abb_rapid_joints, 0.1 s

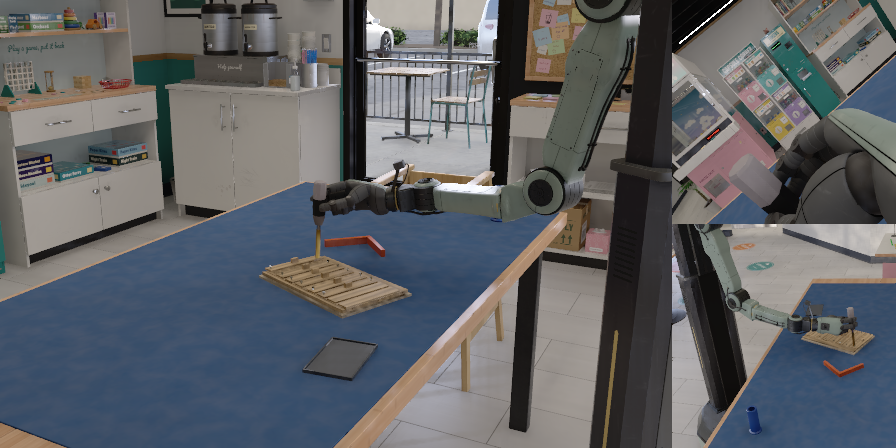R joints -17 8 76 84 -32 -7, 624 350 164, 5 97 -22, 100 -4 5, 23, tips 18 38 147, 31 80 149, 8 81 149, -13 51 68. Torso joints 705. Base. Camera -989 1131 637, 86 -43 -28, -45 -89 -1
MoveAbsJ [-17.1,8.0,76.0,83.7,-32.1,-7.4], vmax, fine, tool0;
g_MoveTo 23.0;
Set_thumb [18.5,38.2,146.9];
Set_index [31.0,79.9,149.4];
Set_middle [8.5,80.8,149.0];
Set_ring [-13.4,51.3,67.6];
Set_torso [705.1];
Set_base [0.0,0.0,0.0];

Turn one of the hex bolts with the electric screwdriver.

MoveAbsJ [-17.1,7.6,78.7,80.4,-32.4,-3.5], vmax, fine, tool0;
g_MoveTo 8.0;
Set_thumb [21.2,71.0,133.2];
Set_index [28.5,62.0,143.7];
Set_middle [7.5,62.6,141.5];
Set_ring [-13.4,51.1,67.3];
